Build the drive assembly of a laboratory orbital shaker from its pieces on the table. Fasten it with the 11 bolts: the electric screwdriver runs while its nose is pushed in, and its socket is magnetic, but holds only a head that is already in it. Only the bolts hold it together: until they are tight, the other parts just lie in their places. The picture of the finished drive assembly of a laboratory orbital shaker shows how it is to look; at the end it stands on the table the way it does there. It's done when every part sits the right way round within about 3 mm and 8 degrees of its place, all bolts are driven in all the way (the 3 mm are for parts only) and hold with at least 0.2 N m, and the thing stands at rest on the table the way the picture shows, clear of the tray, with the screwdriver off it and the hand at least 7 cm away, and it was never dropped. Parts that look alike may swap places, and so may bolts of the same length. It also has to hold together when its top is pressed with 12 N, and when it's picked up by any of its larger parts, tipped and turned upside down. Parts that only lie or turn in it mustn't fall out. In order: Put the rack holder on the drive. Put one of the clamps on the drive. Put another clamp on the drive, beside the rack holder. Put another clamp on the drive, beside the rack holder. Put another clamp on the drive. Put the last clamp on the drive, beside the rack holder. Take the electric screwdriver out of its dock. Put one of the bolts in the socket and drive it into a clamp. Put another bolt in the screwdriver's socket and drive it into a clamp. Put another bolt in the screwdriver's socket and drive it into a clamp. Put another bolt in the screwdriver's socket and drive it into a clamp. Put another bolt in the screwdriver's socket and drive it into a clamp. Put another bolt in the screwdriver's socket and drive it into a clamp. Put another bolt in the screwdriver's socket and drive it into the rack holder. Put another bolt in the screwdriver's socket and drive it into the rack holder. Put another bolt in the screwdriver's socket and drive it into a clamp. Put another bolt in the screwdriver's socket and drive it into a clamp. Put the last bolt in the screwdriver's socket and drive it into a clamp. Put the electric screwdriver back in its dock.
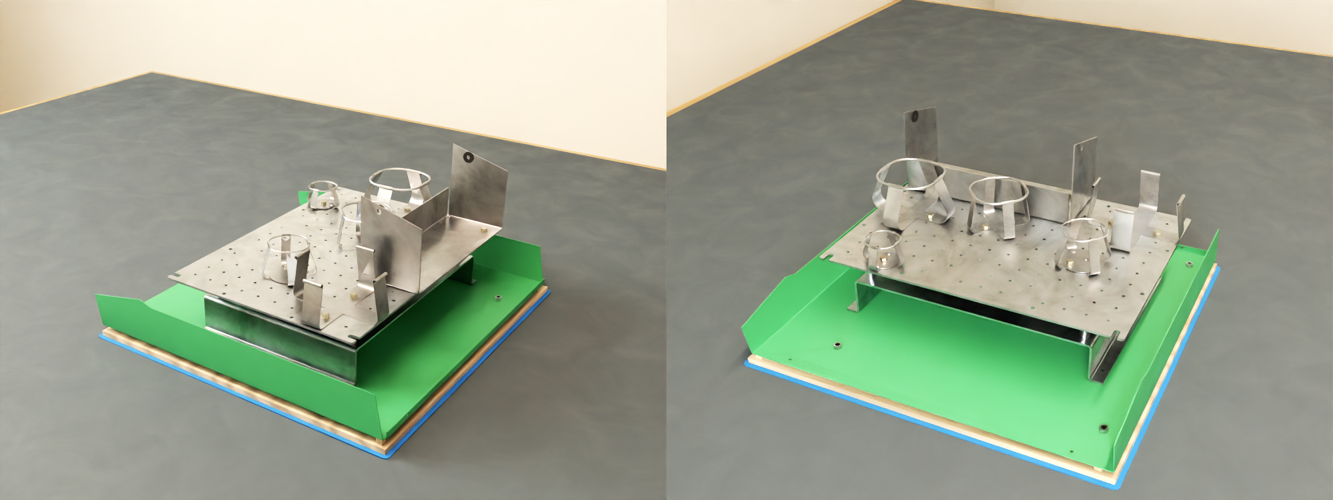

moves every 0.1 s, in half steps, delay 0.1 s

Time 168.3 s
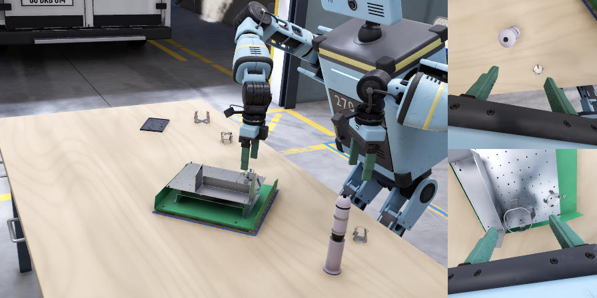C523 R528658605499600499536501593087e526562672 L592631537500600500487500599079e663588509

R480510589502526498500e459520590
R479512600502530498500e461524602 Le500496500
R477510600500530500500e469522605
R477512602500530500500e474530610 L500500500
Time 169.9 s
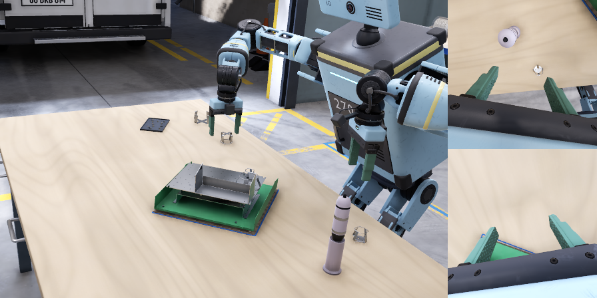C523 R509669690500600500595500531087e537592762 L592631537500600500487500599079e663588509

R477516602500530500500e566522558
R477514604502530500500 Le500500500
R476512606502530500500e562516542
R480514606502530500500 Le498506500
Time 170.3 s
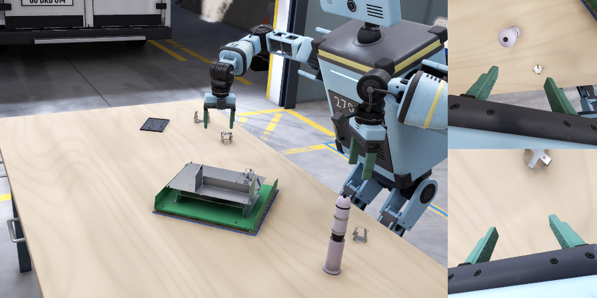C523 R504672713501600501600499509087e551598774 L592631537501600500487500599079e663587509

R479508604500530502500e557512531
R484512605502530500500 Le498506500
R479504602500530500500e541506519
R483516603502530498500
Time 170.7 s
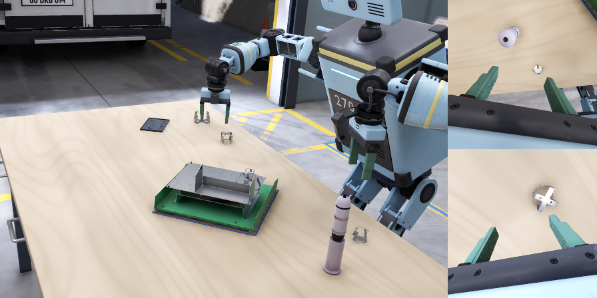C523 R500674736501600500599499486087e562602779 L592631537501600500487500599079e663587509

R479514602502530502500
R481516599502530500500
R477506598500530500500
R476506596500530500500e504506501
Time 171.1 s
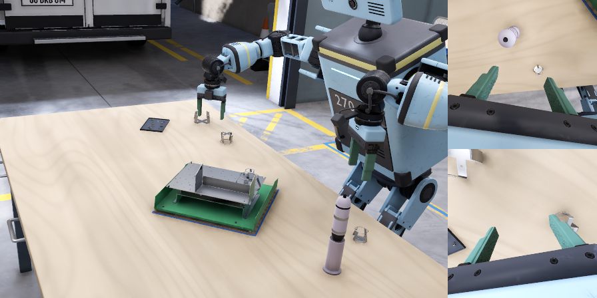C523 R496677758501600501593499464087e566602781 L592631537500600500487500599079e663587509

R477510598502530502500
R477512600502528502500
R478512594500526500500
R484514581500524500500
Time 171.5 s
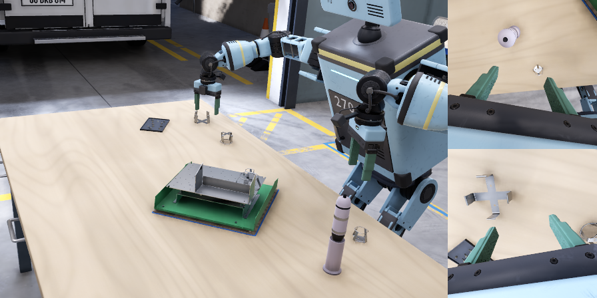C523 R491679779501600500583499444087e564601780 L592630537500600500487500599079e663588509

R488510558502518502500
R493508537502512500500
R495504521
hold
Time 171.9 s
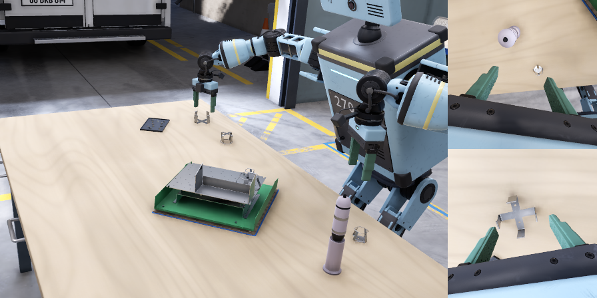C523 R489681791501600500576499435087e560600778 L592631537500600500487500599079e663588509

R498500502
hold
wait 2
R500502500
R496506501
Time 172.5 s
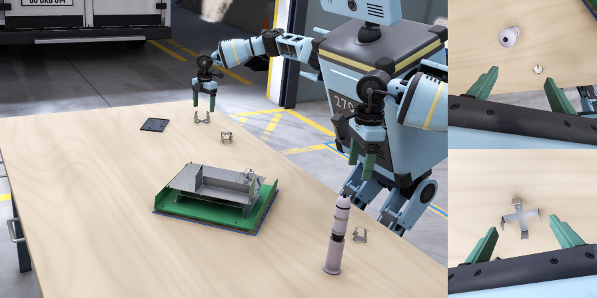C523 R489681791501600501576499435087e560600778 L592631537500600500487500599079e663588509

R494514501
R496520501
R498524500
R498524500502502500500
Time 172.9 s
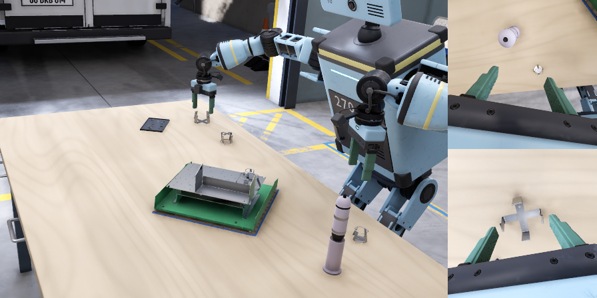C523 R488685791502600501576499435087e557600777 L592631537500600500487500599079e663588509

R498518500
hold
R500502500
R500500500500500500485
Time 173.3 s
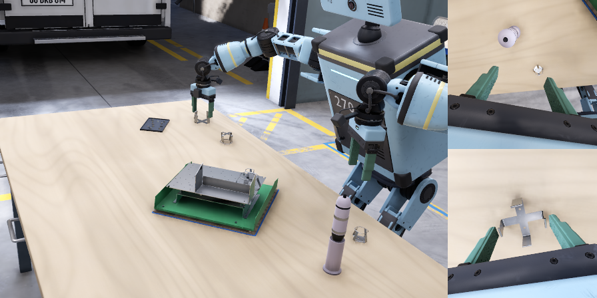C523 R487688791502600502575500434087e555600776 L592631537500600500487500599079e663588509

hold
hold
R500500500500500500492
hold
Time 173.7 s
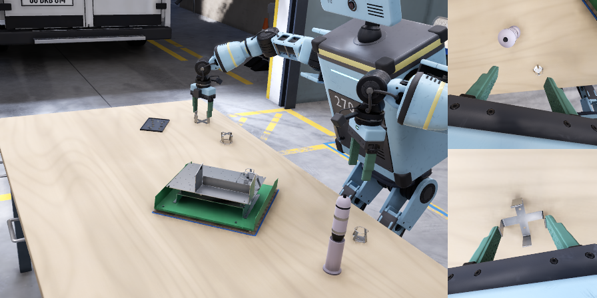C523 R487688791502600502575500434076e555600776 L592631537500600500487500599079e663588509

hold
R500500500500500502504
hold
hold
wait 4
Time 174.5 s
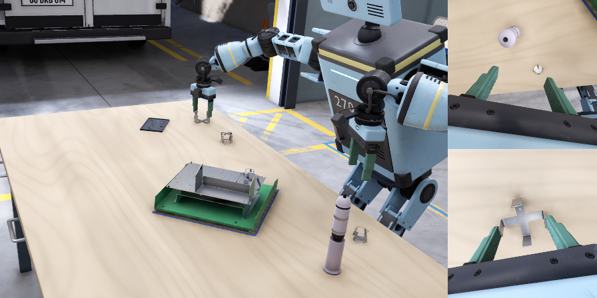C523 R487688791501600502575500434077e556600776 L592631537500600500487500599079e663588509

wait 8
R500498500
R500490500
R500480498500498500500
R499472494498494498500
R500472484500486498500
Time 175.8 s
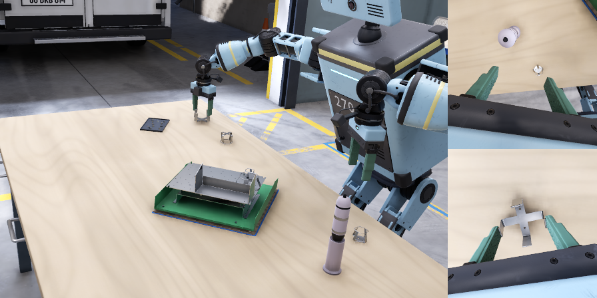C523 R487684791501600501577500436077e557600777 L592631537500600500487500599079e663588509

R500478468500476500500
R499484446500460500500
R496486426498444500500
R494486412498434498500
